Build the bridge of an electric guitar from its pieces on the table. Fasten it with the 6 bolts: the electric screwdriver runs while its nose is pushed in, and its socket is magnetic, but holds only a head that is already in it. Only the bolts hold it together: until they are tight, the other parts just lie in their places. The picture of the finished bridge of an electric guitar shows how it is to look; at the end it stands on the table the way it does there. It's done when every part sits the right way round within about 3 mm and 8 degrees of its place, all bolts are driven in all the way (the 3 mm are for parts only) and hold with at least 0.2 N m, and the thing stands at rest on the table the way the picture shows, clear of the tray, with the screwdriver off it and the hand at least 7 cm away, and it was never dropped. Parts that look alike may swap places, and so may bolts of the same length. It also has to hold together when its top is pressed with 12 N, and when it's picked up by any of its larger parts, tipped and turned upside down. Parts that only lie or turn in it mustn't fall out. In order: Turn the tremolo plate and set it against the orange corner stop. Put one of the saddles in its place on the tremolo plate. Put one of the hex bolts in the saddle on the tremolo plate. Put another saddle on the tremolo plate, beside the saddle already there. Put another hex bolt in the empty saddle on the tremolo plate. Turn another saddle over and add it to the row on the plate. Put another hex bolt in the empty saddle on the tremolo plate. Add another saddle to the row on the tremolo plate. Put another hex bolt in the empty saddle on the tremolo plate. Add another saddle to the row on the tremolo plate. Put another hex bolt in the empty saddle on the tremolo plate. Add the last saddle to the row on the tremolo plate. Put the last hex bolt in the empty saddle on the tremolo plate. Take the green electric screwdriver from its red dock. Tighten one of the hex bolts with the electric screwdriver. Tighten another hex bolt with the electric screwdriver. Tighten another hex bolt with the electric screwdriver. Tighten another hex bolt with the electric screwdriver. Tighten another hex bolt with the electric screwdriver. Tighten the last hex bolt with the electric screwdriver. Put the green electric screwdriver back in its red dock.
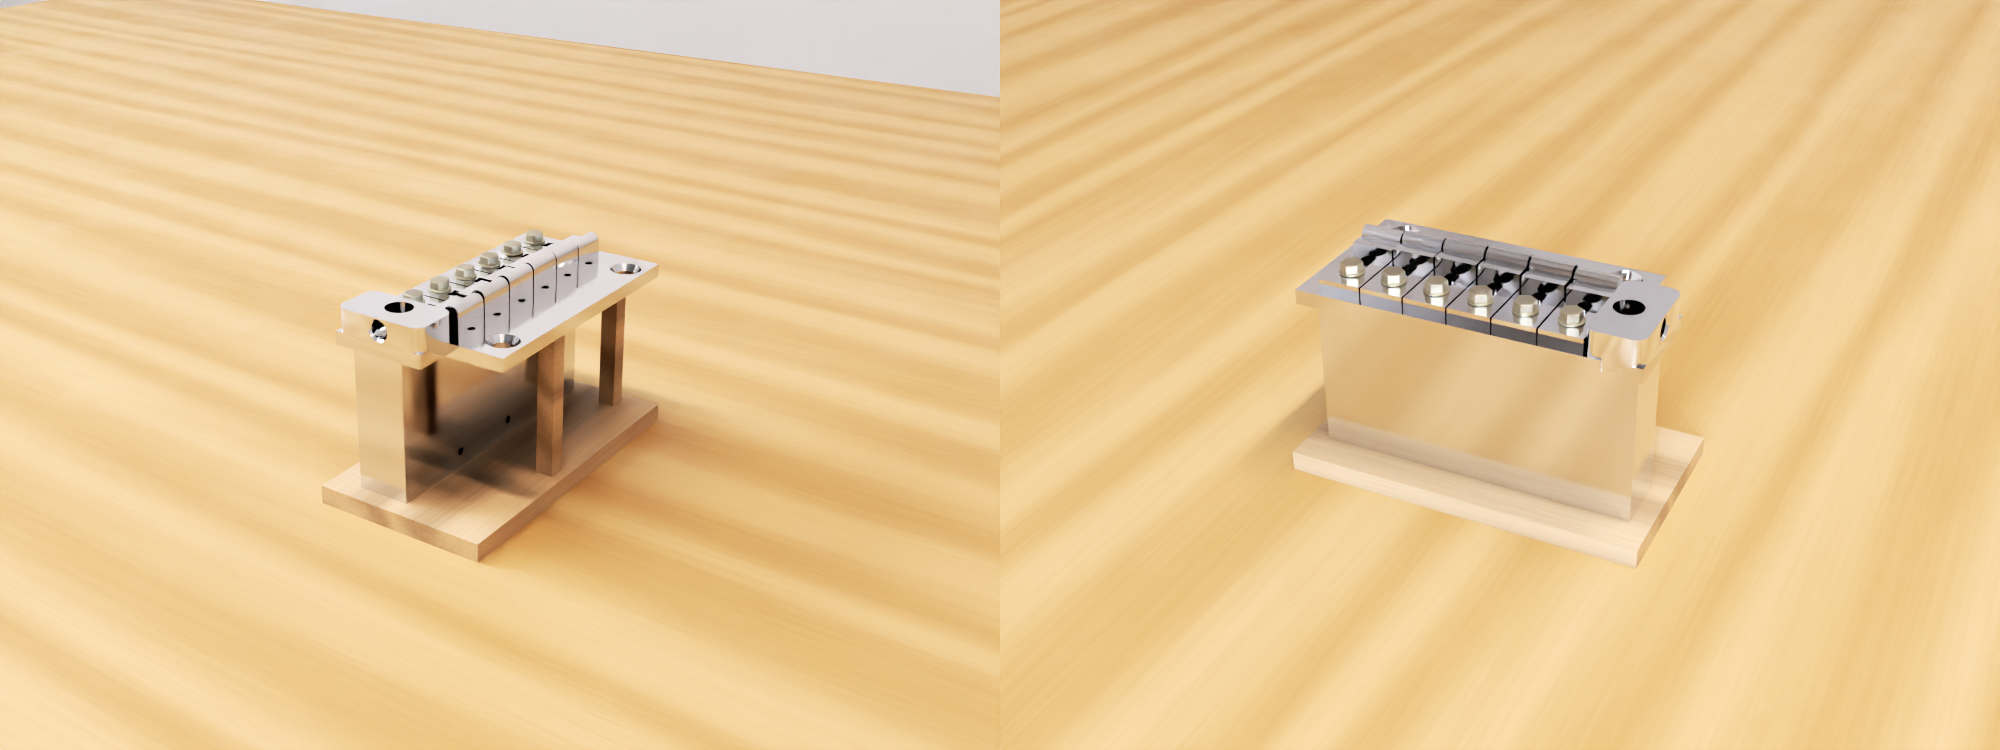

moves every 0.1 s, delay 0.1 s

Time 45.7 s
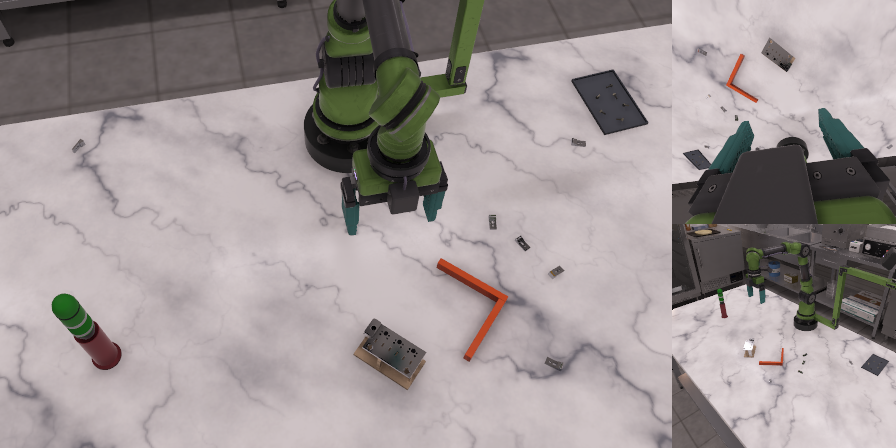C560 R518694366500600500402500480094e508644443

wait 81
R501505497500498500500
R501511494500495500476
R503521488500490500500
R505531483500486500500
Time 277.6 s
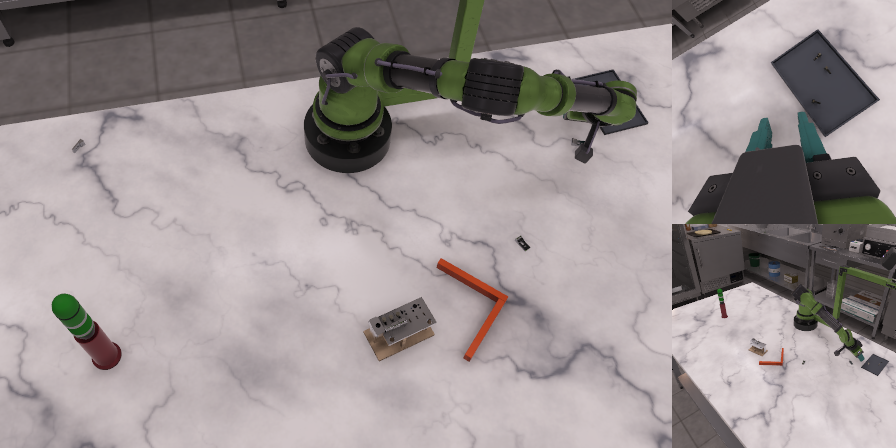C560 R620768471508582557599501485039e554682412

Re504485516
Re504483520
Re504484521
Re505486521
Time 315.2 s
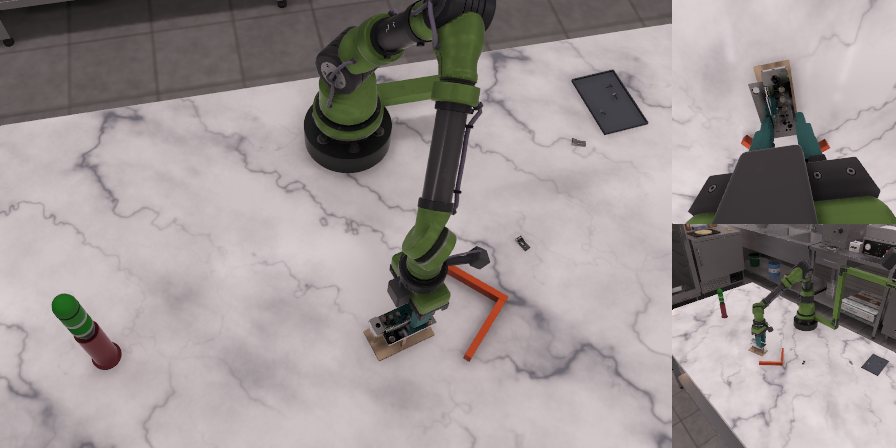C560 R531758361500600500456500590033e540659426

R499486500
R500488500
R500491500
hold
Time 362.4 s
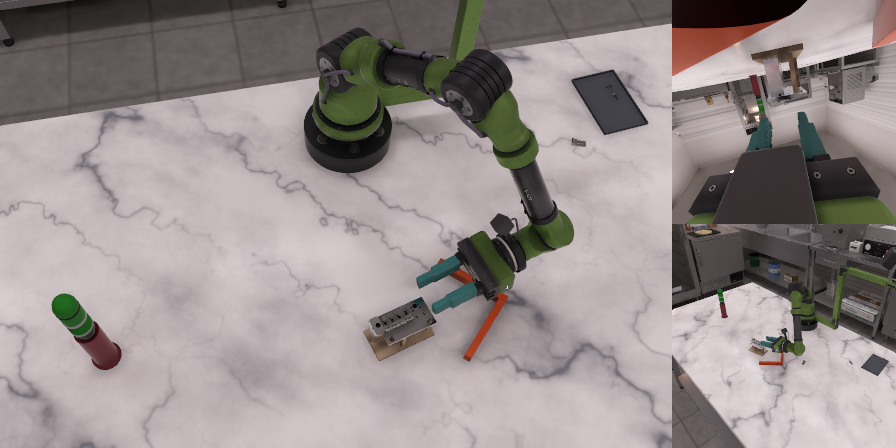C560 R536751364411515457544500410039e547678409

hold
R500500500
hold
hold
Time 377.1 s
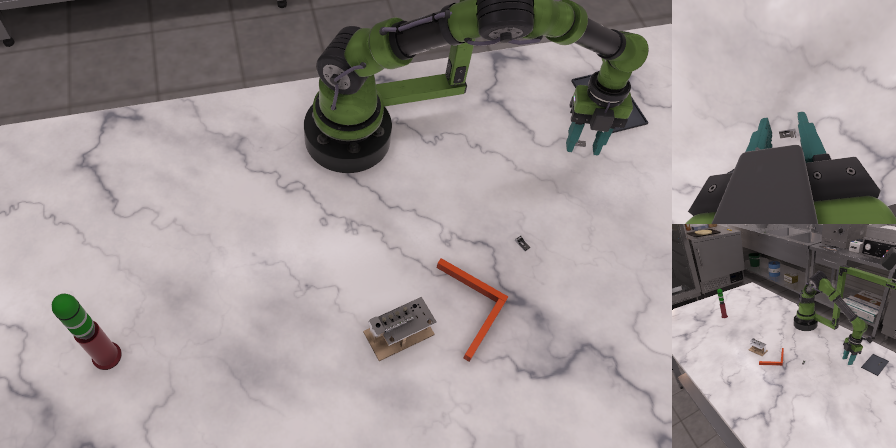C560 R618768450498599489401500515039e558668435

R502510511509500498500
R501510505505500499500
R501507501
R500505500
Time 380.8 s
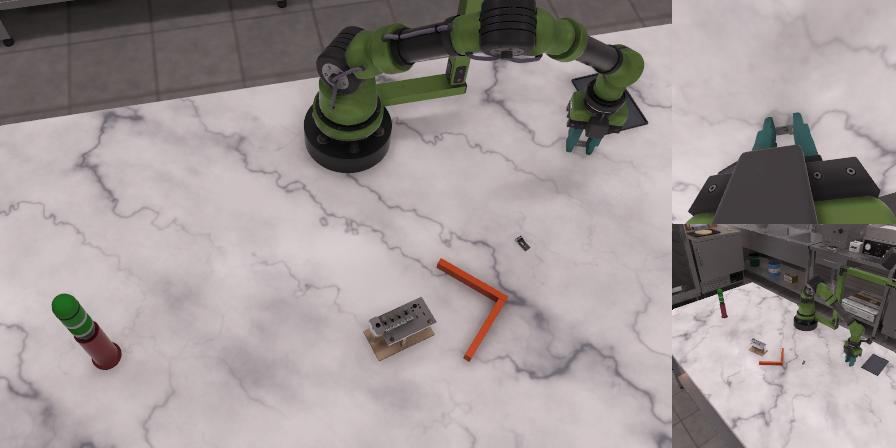C560 R618774454500600500401500516027e559672430

R500493500
R500487499500499500500
R498483495500497500500
R493481488500493500500
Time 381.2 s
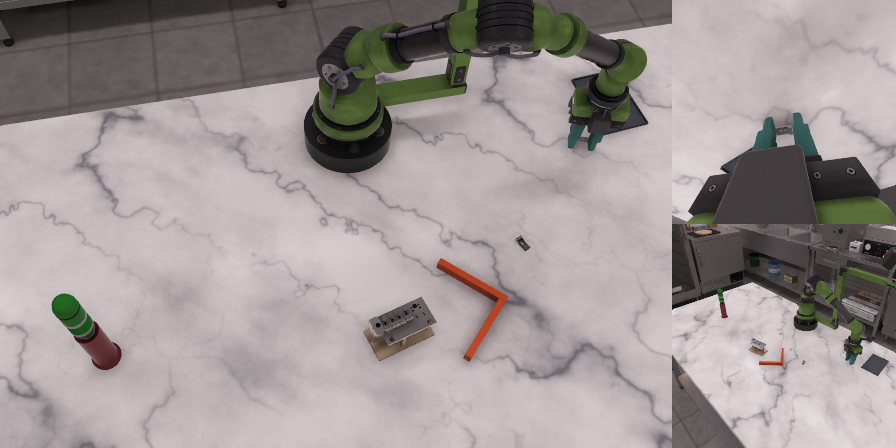C560 R618769454500600500401500515027e558670431

R487482479500487500500
R481484469500481501500e475489482
R476486461500478501500
R473488456500475500500
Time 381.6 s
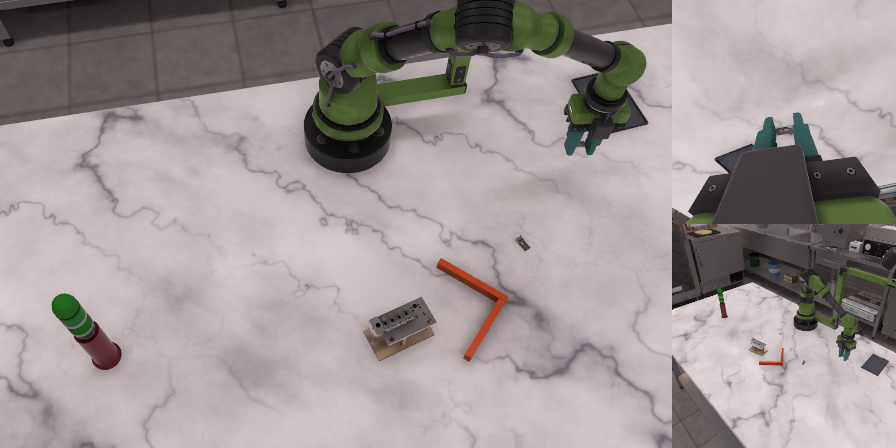C560 R612762443500600500400500492027e549665426

R471489455500473500500
R469490454500473501500
R469491454500472501500
R467492456500472501500e466496486
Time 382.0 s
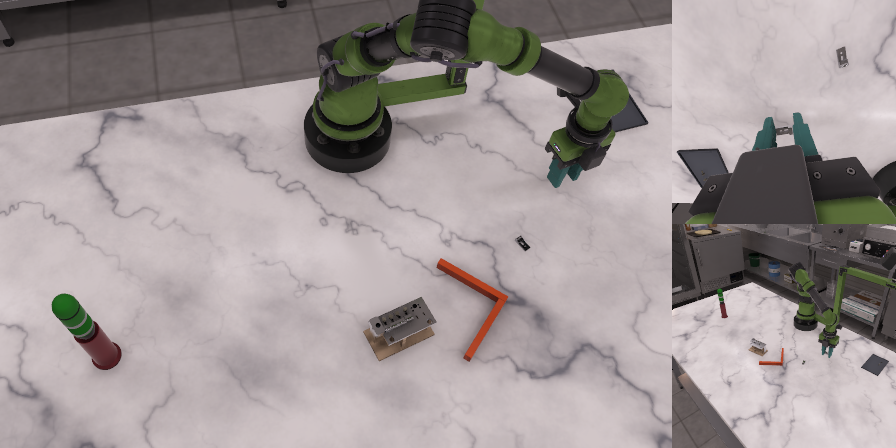C560 R601758425500600500409500459027e534660419

R466492457500472501500
R465493458500472500500
R464493459500471500500
R462495460499471500500
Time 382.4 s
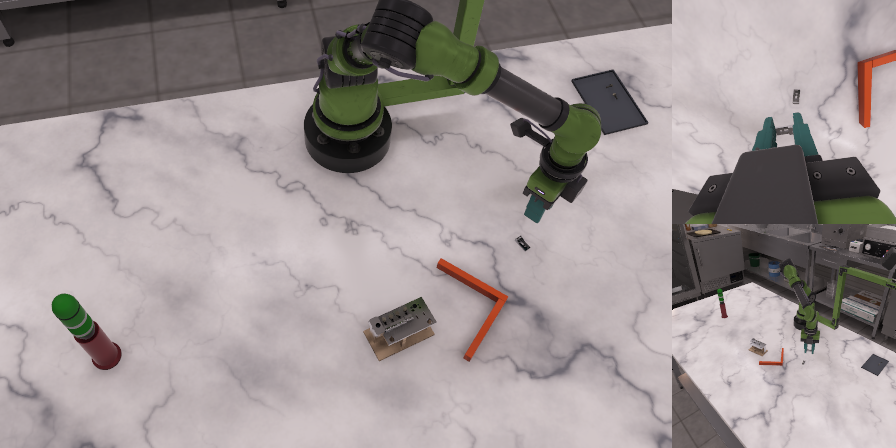C560 R585754404500600501438501422027e519659414

R459497461499472501500e466501494
R458499463500472501500
R458499464500471500500
R457499465500471500500
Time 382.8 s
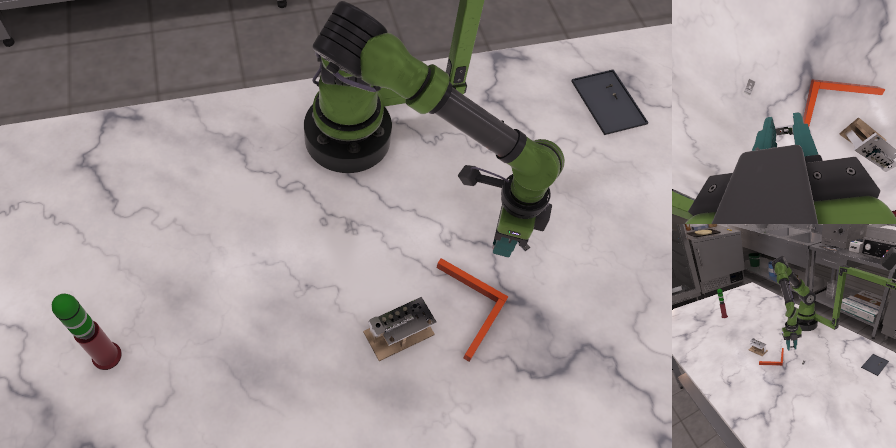C560 R567752387500600501475501403027e504659411

R456499467500472501500
R455500469499472501500
R456502471499473500500e471508500
R460503475500476500500
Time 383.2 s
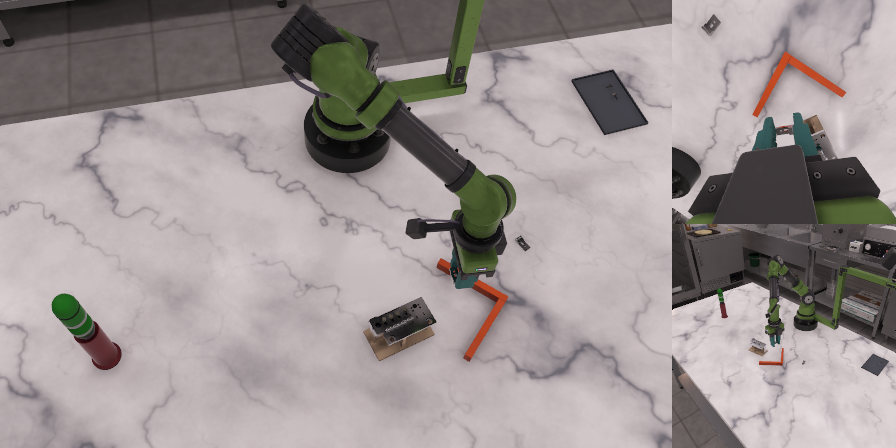C560 R551752374500600501512501401027e491661411

R467503479500480500500
R476502485500486501500
R485501490500491501500
hold
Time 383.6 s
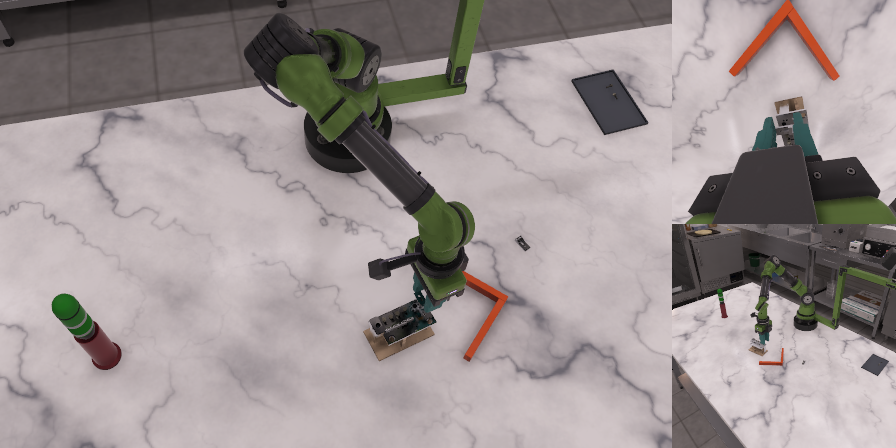C560 R536753364500600501542501409027e482664411

R499500499
hold
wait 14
R499503500
R499506500
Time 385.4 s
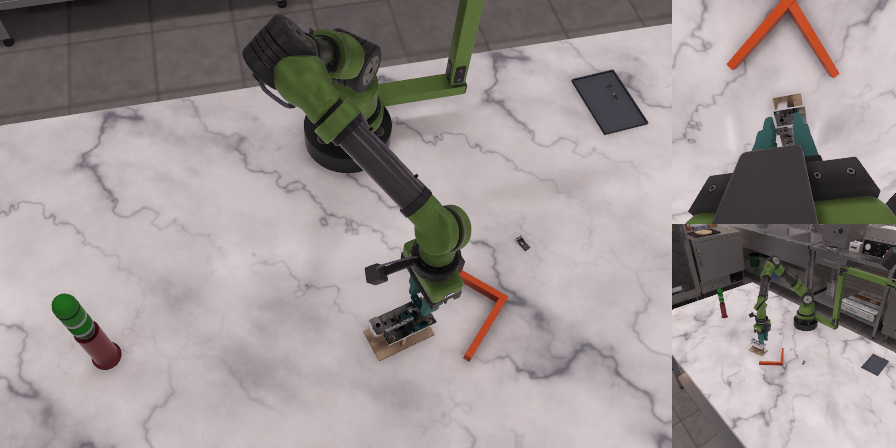C560 R535753363500600501544501410027e482664410

R499509500
R499510499
R500509499
R500507499
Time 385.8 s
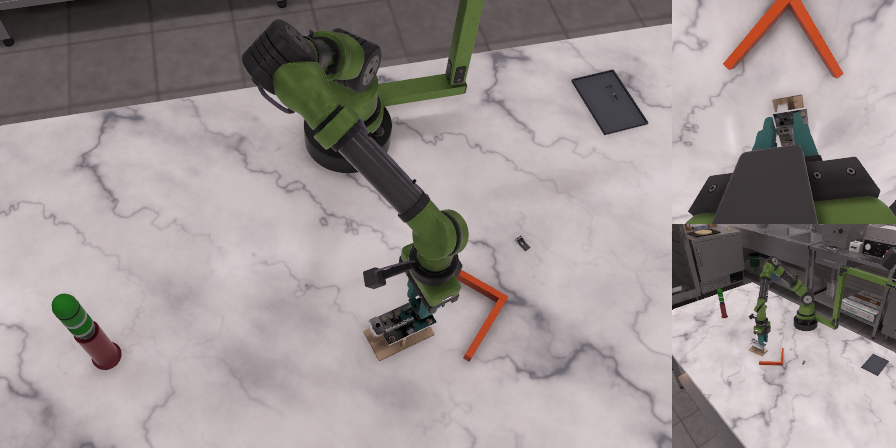C560 R534757363500600501544501410027e482666409

R499504499
R499502499
R499501499
R499501498
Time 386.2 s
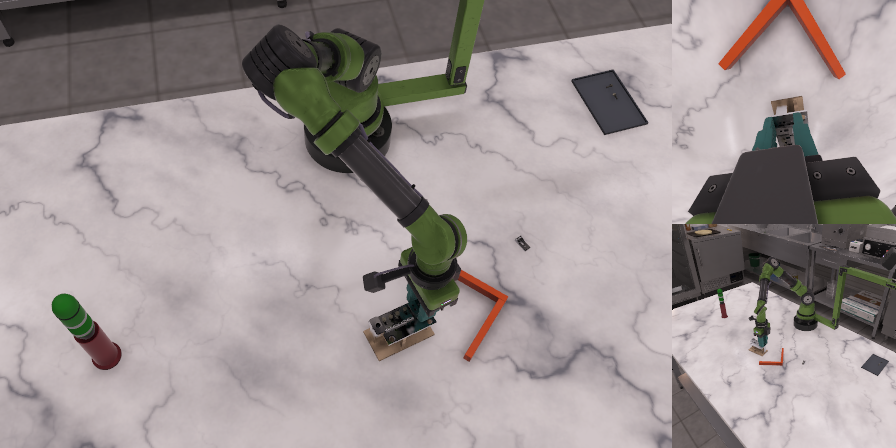C560 R534759363500600501544501410027e482666408

hold
hold
R500500500
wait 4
R500500500500500500514
R500500500500500500506
hold
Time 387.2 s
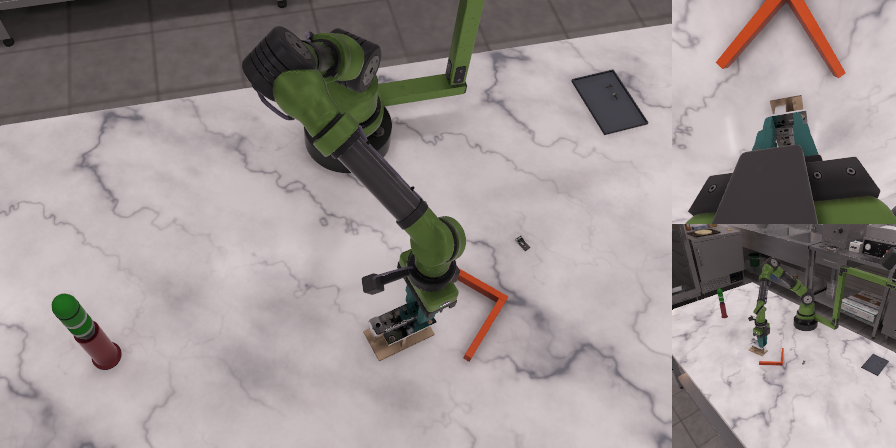C560 R534759363500600501544501410027e482667408

hold
hold
R500499500
R500496500
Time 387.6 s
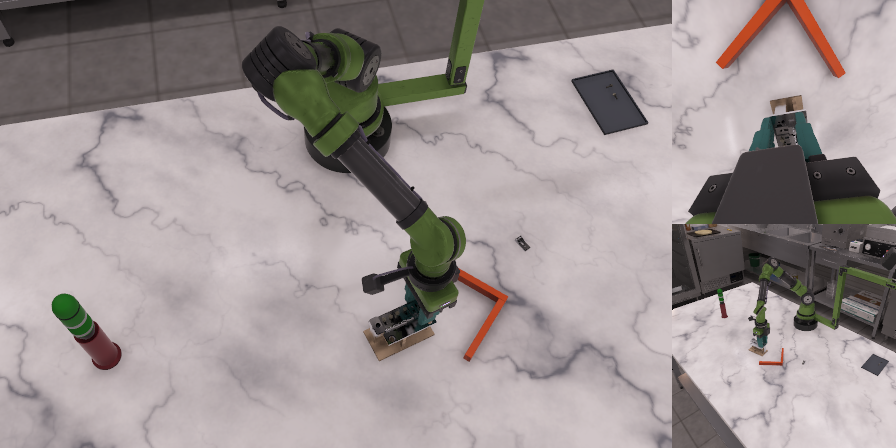C560 R534759363500600501544501410033e482667408

R499492499
R497489498e496498504
R494489496
R491490495
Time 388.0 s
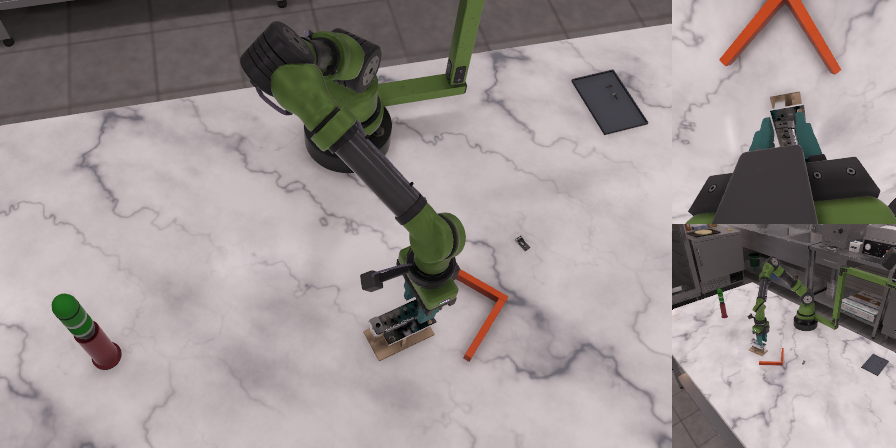C560 R533756362500600501544501410033e481666409

R491492496
R493495497
R496498498
hold
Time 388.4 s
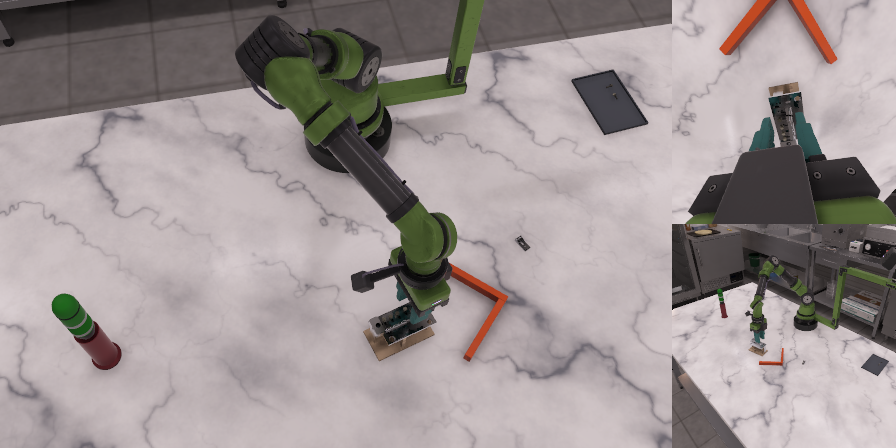C560 R530753360500600501544501410033e480665411

hold
hold
hold
hold
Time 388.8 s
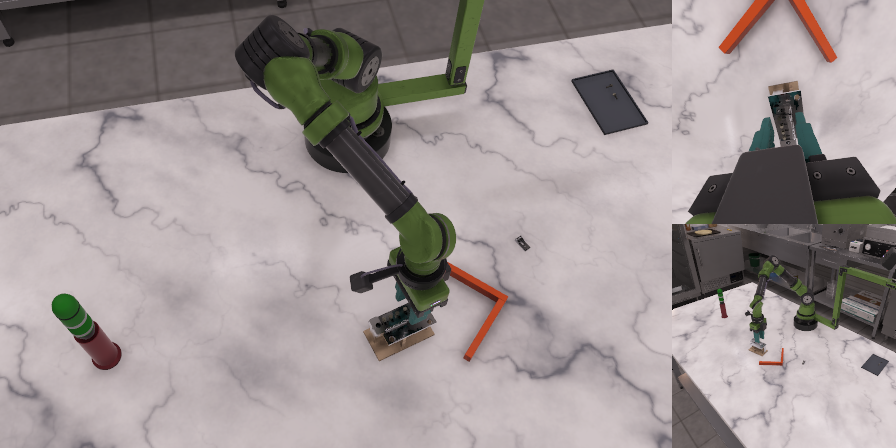C560 R529753360500600501544501410033e479665411

hold
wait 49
R500498500
R500494500
R500488500
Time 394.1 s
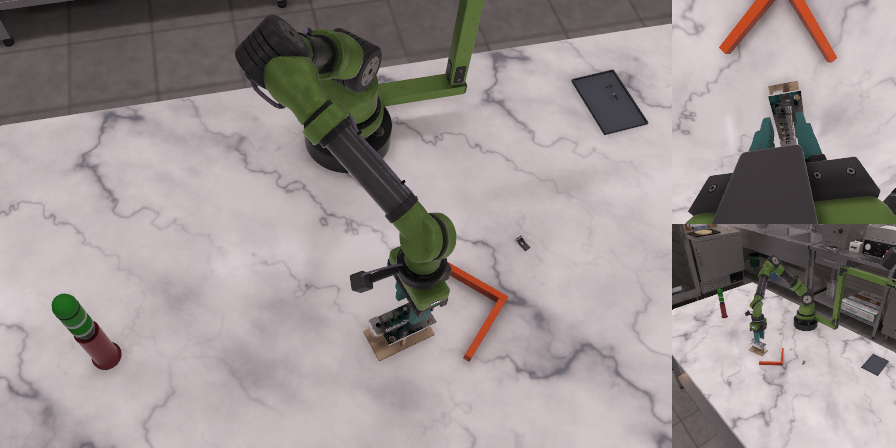C560 R530752360500600501544501410033e479665411

R500481501
R500477500
R500475500
R500478500
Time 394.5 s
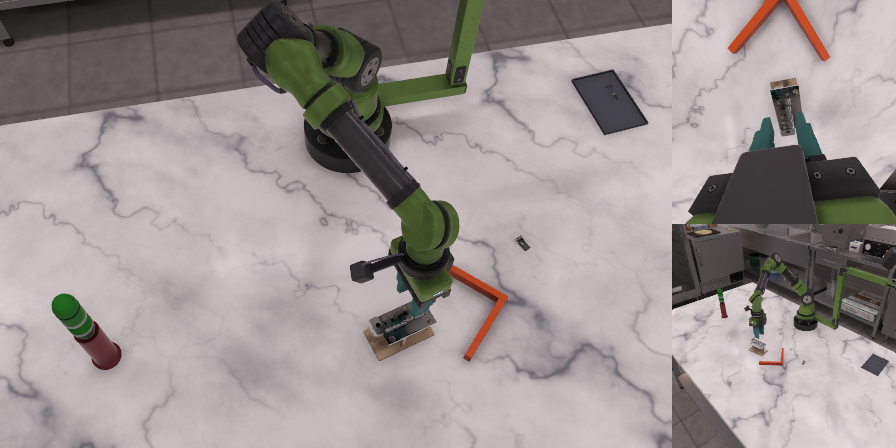C560 R529744360500600501544501410033e480662414

R500484499
R500491500
hold
R500499500
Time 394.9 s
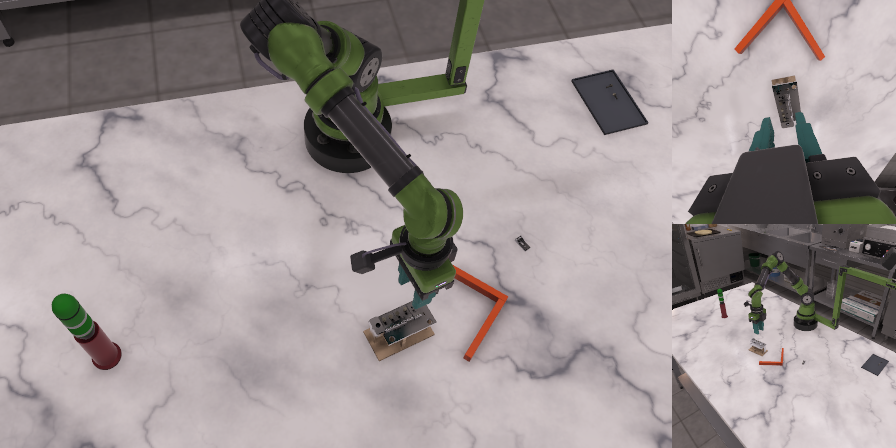C560 R529737360500600501544501410033e481659417

hold
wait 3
R502500500e497502498
R506500499499502500500
R512499499499505500500
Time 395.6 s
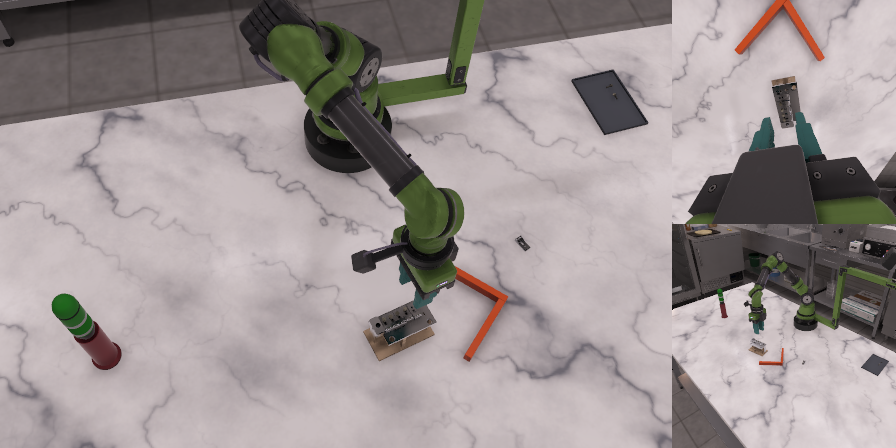C560 R530737360500600501544500410033e481659417

R517499500499507500500e505504493
R522499500499509500500
R527498501499511499500e508506488
R533497502498513499500e510507486
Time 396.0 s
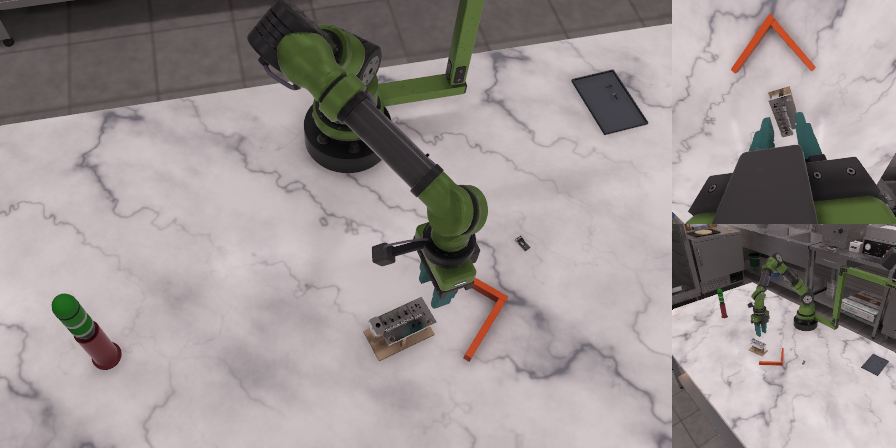C560 R538737360500600499533499406033e484661414

R537497504498515499500e513508485
R541498506498516499500e517508485
R544497508498518498500e519509485
R547497511498519497500e522509485
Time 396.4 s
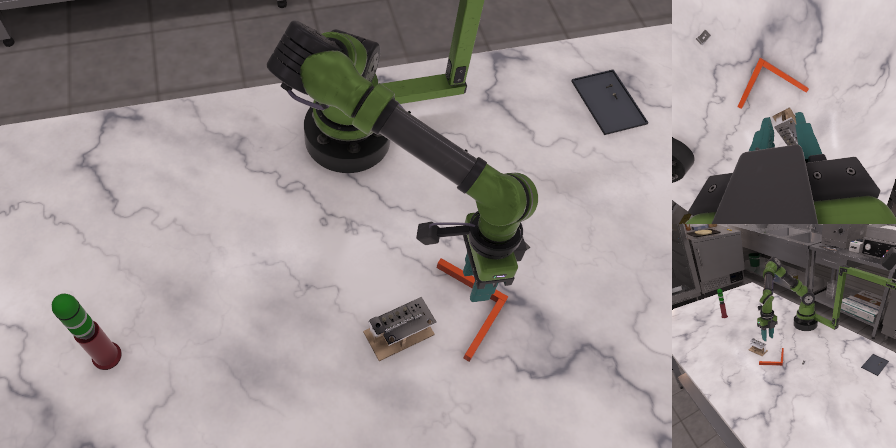C560 R555736362501600496510496401033e490664408

R548497513498520497500e524510486
R549497516499521496500e526511486
R549497519499522495500e527511488
R548498522499522495500e528511490
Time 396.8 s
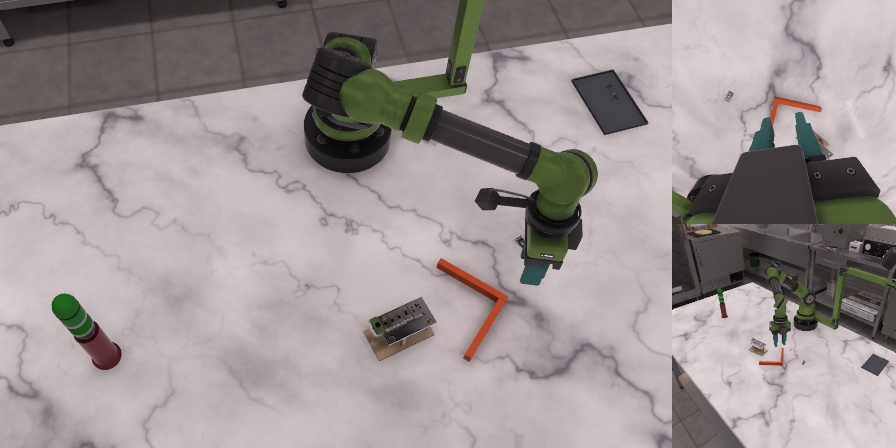C560 R576734369504600493479494402033e500668402

R546498524500522495500e529511491
R544498526501522495500e529511493
R541498526501521495500e529510495
R537499526501520496500e527510497
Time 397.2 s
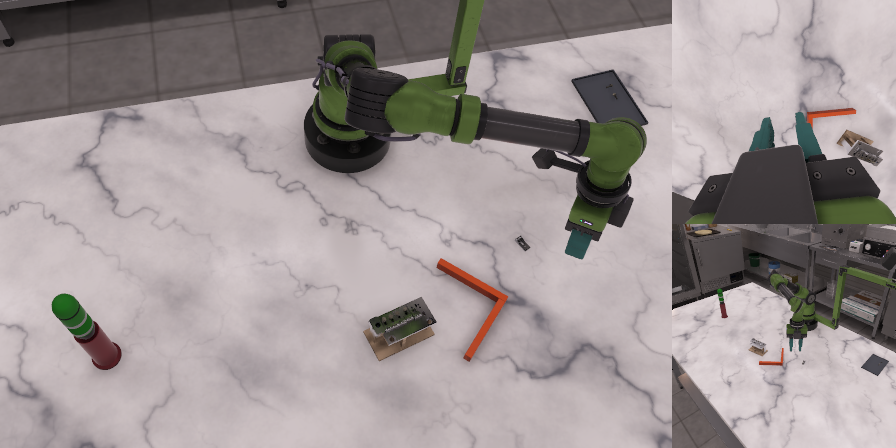C560 R596733380508599492449497414033e513673398

R534500526501518496500e525509498
R530500525502517496500
R525500523502515496500e519508500
R521499520501512497500
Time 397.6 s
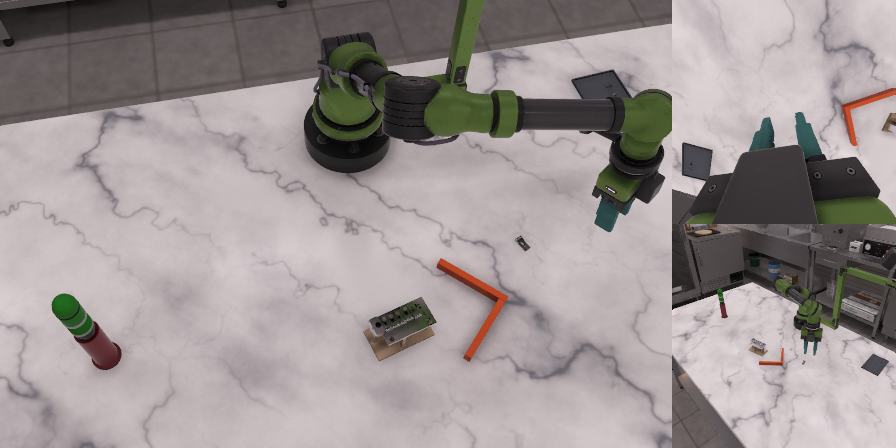C560 R609733391510599492427502431033e525676398

R516499516501510497500e513506501
R512500512501507498500
R507501508501505499500
R503500504
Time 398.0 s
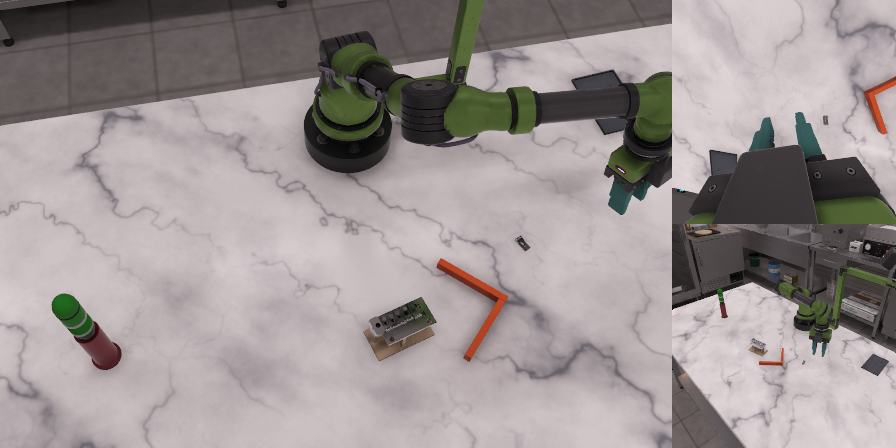C560 R616733398512599491419505442033e531679399

R501500501
hold
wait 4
R502500502500501500500
R505500506501503499500e504504499
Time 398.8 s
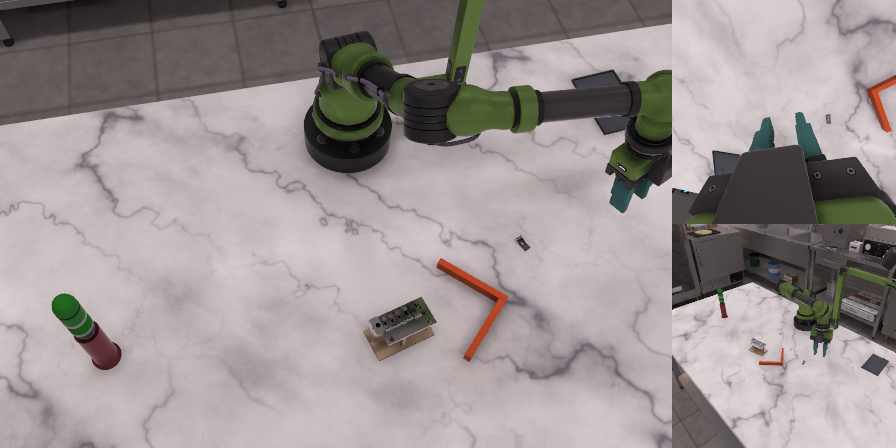C560 R616733399512599492418505443033e532679399

R508500510501506498500
R512500514502509498500e511506501
R516501520502511498500
R519501524503514498500e520509504
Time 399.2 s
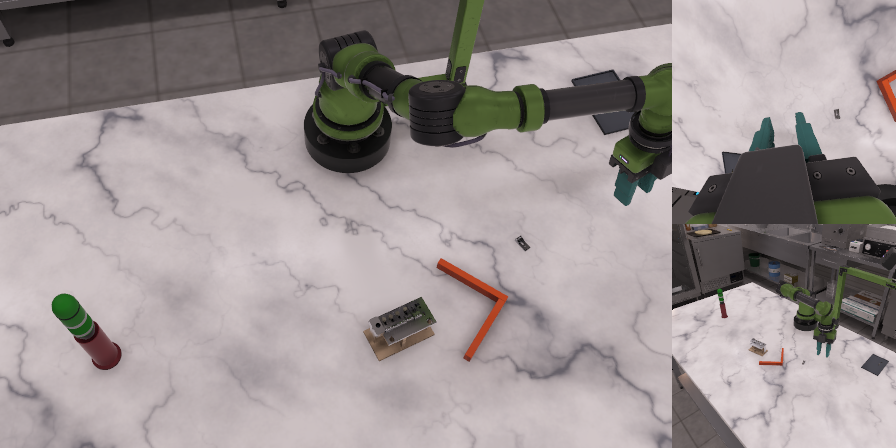C560 R620733403514599492414508450033e535681399

R521502528504516498500
R522502533504519497500e524512507
R523503538504521497500
R523504541506522497500e527515511
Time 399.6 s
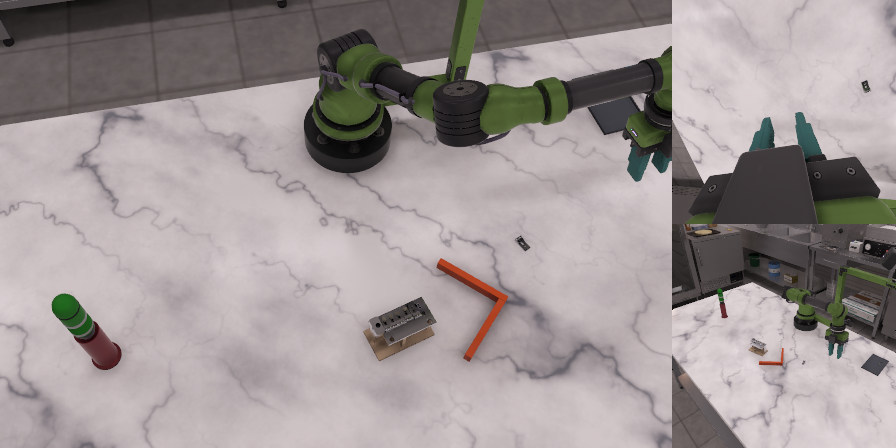C560 R628734415515599494405513473033e544685402

R522504544506524497500e528517513
R521505548507526497500
R520506550507527498500e529515520
R517507551507527499500e529518522
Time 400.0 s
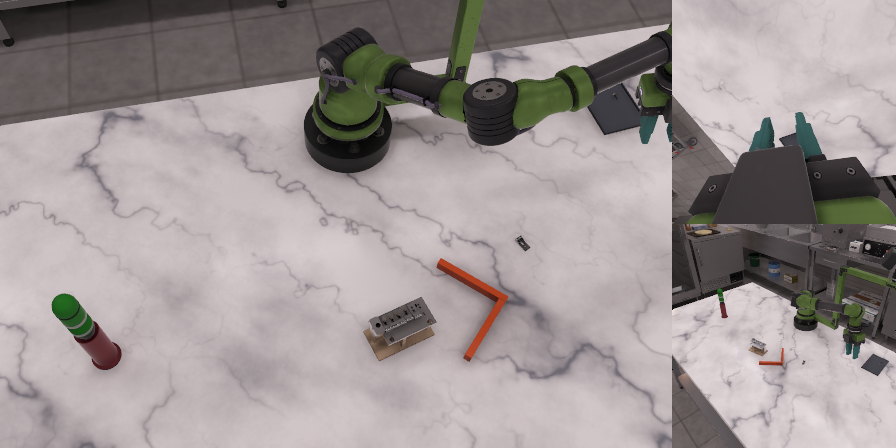C560 R638736434517599497402517509033e556690409

R514508553507527500500
R512509552507527500500e525516525
R509509551507527500500
R506510549507526501500e520517525
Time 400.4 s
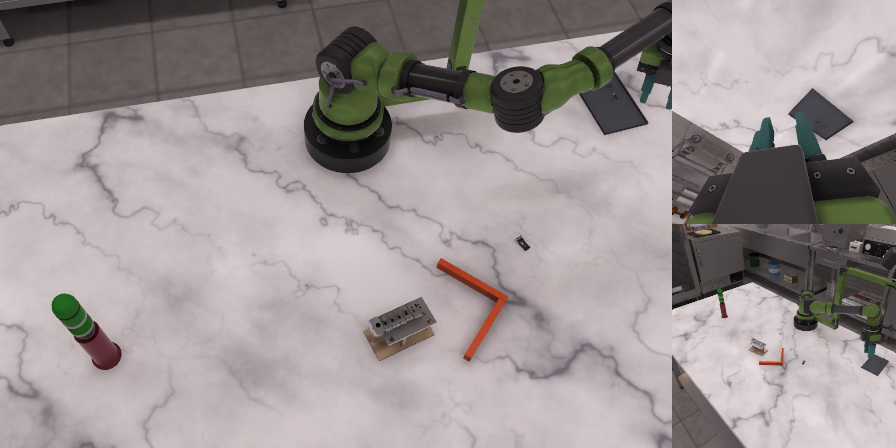C560 R644739457516599500414513549033e568697420

R503510547506524502500
R501510543505522502500e515514525
R500509539504521502500
R498508534504518502500e510512520
